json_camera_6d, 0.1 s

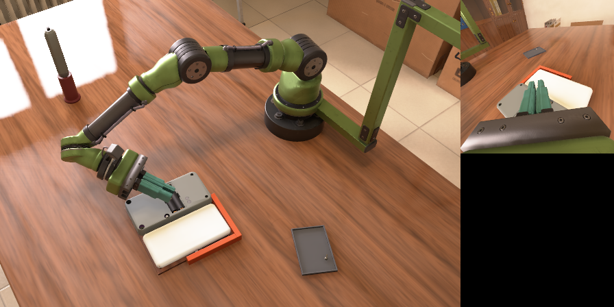R -139 88 1008, 89 44 9, -30 72 -63, 6. Camera 912, 0 -65 -76
{"arm": {"position": [-0.139, 0.088, 1.008], "rotation": [0.339, -0.533, -0.775, -0.298, 0.721, -0.626], "gripper": 0.006}}

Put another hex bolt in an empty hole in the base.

{"arm": {"position": [-0.157, 0.084, 1.011], "rotation": [0.263, -0.523, -0.811, -0.443, 0.681, -0.583], "gripper": 0.000}}
